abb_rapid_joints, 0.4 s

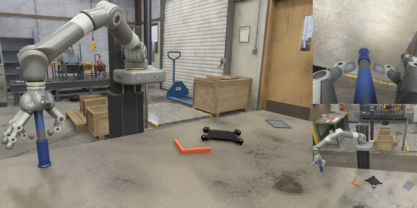R joints 44 60 -25 70 10 64 -12, 428 -584 119, 1 -2 -100, 20 -98 2, 45, tips 0 -36 159, 30 106 170, 0 32 160, -30 107 170. Torso joints 799. Base. Camera 1335 -644 426, -83 52 -22, 53 85 0
MoveAbsJ [43.6,60.0,-25.4,69.7,9.9,64.1,-11.8], vmax, fine, tool0;
g_MoveTo 44.9;
Set_thumb [0.0,-36.1,158.8];
Set_index [30.3,106.1,170.3];
Set_middle [0.0,32.0,159.9];
Set_ring [-30.3,106.8,169.8];
Set_torso [799.4];
Set_base [0.0,0.0,0.0];

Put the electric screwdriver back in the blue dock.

MoveAbsJ [43.5,60.1,-25.4,69.6,9.9,64.2,-11.8], vmax, fine, tool0;
g_MoveTo 46.5;
Set_thumb [0.0,-36.4,158.2];
Set_index [30.3,123.9,157.5];
Set_middle [0.0,33.5,160.3];
Set_ring [-30.3,123.0,158.3];
Set_base [0.2,0.0,0.0];
